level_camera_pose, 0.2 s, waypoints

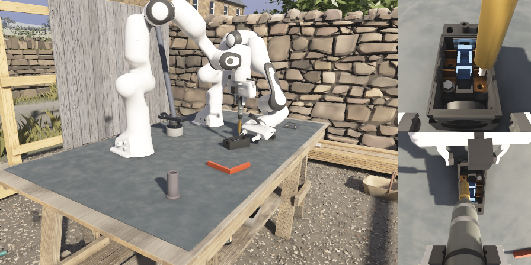R 218 256 1537, 1 100 0, 48 -1 -87, 31. L 269 445 1546, -78 44 -45, -50 0 86, 76. Camera 490, 0 27 96, 100 -2 0
R554564634501600500548499413031 L567611637422544455450500586076

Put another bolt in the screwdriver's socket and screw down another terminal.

R554564634501600500548499412000 L565613635422544455450500586076
